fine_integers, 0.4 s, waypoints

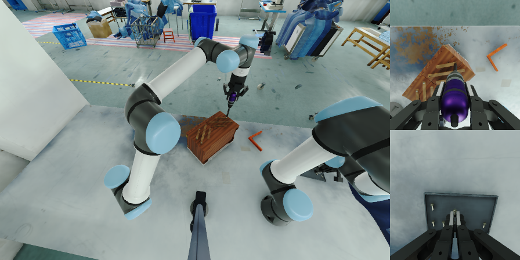R 309 -716 49, 0 1 -100, 6 100 1, 2. L 538 -115 372, -1 1 -100, 0 -100 -1, 36. Camera -87 11 856, 60 9 -80, 15 -99 0
30934,-71619,4911,907,31399,109,177,53795,-11489,37208,-31310,-20,176,3550

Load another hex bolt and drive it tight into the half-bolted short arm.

30942,-71597,5140,905,31398,88,0,53792,-11482,37211,-31314,-21,167,2570
